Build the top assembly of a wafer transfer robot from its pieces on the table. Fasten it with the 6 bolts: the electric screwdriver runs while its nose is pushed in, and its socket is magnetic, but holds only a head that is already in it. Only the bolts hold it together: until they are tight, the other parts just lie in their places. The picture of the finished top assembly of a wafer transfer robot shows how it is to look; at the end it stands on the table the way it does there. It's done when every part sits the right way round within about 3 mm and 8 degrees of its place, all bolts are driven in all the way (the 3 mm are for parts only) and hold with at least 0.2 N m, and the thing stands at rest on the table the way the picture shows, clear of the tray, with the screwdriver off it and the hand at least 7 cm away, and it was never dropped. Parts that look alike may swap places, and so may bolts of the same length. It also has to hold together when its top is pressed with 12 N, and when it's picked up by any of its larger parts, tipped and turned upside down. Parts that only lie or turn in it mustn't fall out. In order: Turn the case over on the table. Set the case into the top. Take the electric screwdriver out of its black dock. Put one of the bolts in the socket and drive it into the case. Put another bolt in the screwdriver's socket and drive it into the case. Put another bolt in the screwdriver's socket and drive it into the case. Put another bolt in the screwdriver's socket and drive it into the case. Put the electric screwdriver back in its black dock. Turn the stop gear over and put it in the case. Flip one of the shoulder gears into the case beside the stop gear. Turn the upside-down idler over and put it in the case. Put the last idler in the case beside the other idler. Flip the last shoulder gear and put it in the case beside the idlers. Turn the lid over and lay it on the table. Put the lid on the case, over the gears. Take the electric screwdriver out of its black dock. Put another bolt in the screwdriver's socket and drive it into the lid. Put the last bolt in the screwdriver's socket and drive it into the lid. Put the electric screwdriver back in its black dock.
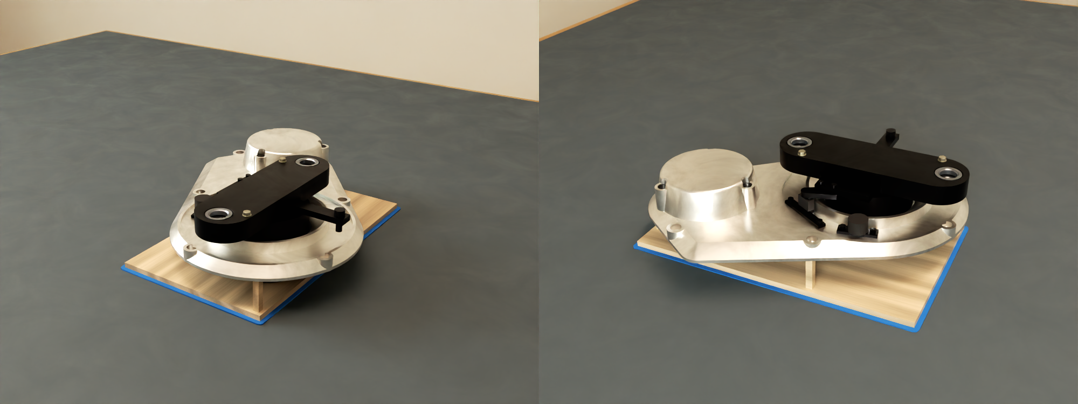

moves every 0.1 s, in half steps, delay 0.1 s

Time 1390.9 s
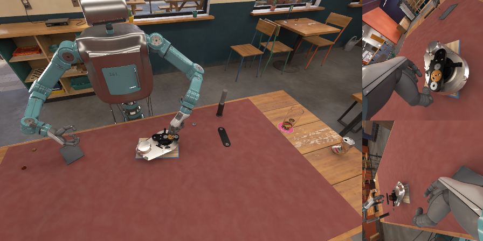C545 R364673397591499542524582448021t516522606i517572607m506544574e292647460 L495684408502600494568503573021t517478606i517428608m506456574e524639497

B501497500
B505485500
B509472500
B511464500
B510468499
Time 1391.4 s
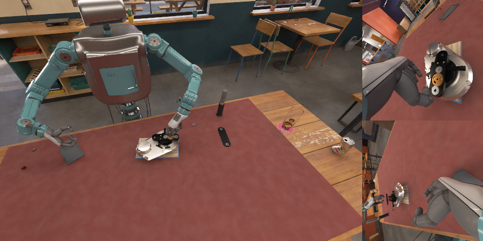C545 R359673394591500542524582448021t516522606i517572607m506544574e287647457 L491684405502600494568504573021t517478606i517428608m506456574e519639494

B506481500
hold
hold
hold
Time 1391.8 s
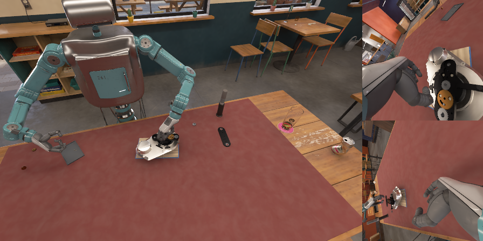C545 R350673388591499542525582448021t516522606i517572607m506544574e279647451 L482684399502600494568503573021t517478606i517428608m506456574e511639488

hold
hold
hold
hold
